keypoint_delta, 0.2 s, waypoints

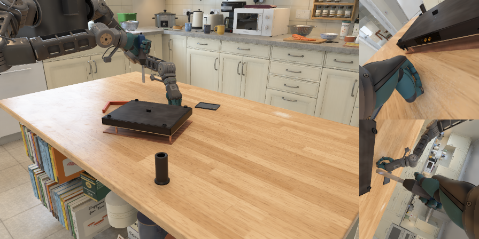R -100 200 1201, 95 31 -1, 0 3 100, 0, tips 64 97 78, 21 35 78, 6 29 63, -11 32 65. L -38 528 1390, 1 100 -2, -40 2 92, 0, tips 18 -39 104, 19 -54 105, 7 -44 67, -10 -41 59. Base. Camera 521, 0 38 92, 100 1 0

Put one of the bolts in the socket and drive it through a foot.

R500499500499502500499501500t501499502i500500495m499503495r500501496 L500506502496500500496500500t500499500i500499501m500500501r500499501 B500500500
